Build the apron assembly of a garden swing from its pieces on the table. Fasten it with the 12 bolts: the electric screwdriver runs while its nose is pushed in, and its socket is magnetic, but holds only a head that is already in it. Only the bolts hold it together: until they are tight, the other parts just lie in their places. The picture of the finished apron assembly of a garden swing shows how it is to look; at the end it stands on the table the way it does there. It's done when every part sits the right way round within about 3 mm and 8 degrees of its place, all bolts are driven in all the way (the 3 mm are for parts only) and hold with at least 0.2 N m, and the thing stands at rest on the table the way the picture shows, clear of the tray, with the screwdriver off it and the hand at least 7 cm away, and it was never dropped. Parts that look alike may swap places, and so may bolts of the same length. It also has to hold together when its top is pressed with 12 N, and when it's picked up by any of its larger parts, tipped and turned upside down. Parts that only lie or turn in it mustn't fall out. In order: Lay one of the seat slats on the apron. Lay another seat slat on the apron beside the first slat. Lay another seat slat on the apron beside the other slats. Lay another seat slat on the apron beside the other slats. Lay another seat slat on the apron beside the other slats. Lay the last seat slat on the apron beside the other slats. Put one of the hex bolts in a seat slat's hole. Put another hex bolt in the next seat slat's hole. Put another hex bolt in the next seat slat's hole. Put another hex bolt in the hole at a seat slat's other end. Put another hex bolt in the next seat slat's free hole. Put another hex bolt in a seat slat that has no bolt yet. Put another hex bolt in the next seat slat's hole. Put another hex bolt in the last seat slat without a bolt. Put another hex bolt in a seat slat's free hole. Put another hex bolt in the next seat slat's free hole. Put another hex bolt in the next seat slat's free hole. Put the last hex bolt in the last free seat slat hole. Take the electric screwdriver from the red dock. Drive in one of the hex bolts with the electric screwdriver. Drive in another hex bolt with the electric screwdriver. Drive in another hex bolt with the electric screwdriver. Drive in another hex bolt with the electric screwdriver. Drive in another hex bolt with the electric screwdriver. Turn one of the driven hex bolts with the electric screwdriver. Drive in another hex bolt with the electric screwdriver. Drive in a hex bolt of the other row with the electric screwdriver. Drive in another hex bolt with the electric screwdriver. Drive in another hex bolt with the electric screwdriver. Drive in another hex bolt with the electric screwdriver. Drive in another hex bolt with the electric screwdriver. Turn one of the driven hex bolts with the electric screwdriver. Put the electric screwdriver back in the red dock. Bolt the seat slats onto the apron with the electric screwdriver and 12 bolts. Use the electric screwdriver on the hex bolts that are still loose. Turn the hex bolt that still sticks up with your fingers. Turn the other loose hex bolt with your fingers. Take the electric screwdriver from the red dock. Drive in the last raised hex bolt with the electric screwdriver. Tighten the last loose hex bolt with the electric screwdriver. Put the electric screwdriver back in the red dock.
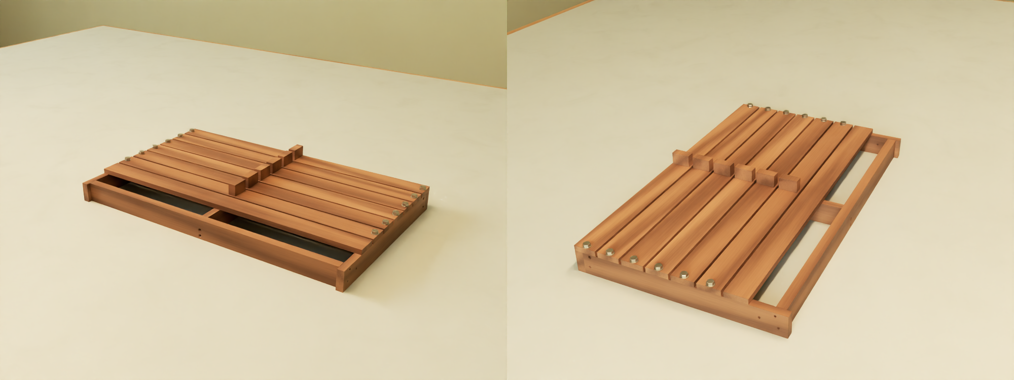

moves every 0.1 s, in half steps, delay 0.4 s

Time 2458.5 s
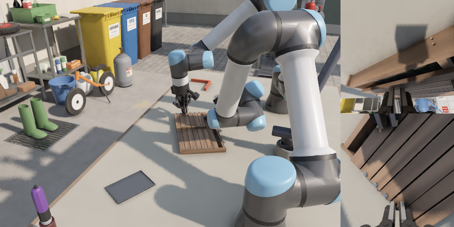C528 R515663564514598513435519426006 L541662546441568544440501420008

hold
hold
hold
hold
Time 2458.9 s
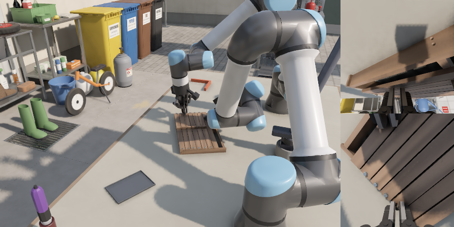C528 R515663564514598513435519426006 L541662546441568544440501420008

hold
hold
hold
hold
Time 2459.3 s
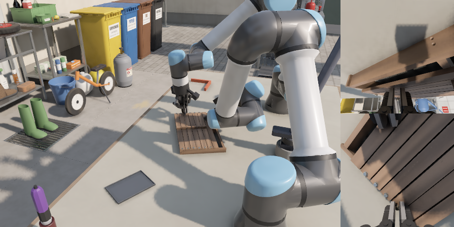C528 R515663564514598513435519426006 L541662546441568544440501420008

hold
hold
hold
hold
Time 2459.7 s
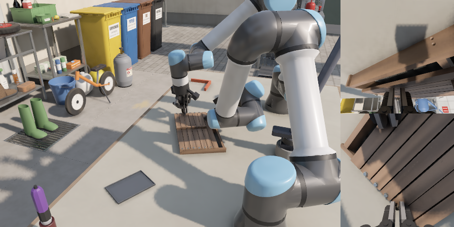C528 R515663564514598513435519426005 L541662546441568544440501420008

hold
hold
hold
hold
